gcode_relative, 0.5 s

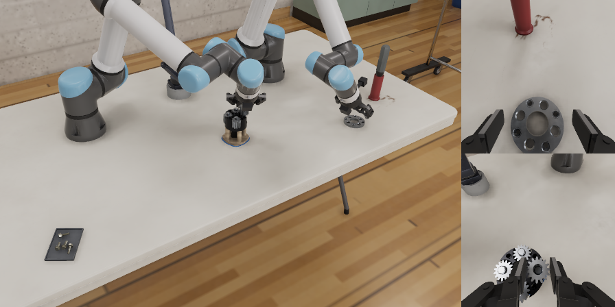R 416 50 154, -56 32 -77, 51 86 -1, 31. L 546 480 51, -16 62 -77, 97 26 1, 85. Camera 1531 -727 985, -66 43 -61, 54 84 1

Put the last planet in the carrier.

T1 G91 G1 X0.3 Y-0.4 Z-12.1 A0.4 B-0.2 C0.0 S19.6
